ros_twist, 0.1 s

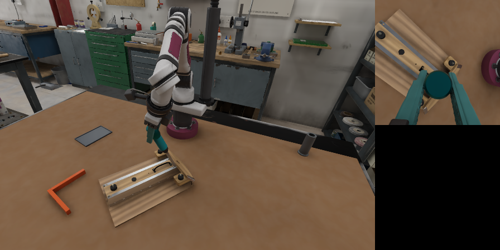R 355 47 219, -24 -33 -91, -96 -4 27, 34. Camera 785 336 599, -78 -30 -55, -39 92 4

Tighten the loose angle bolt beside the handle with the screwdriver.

twist: {linear: {x: 0.002, y: -0.006, z: 0.019}, angular: {x: 0.00, y: 0.00, z: 0.00}}
gripper: {position: 0.025}
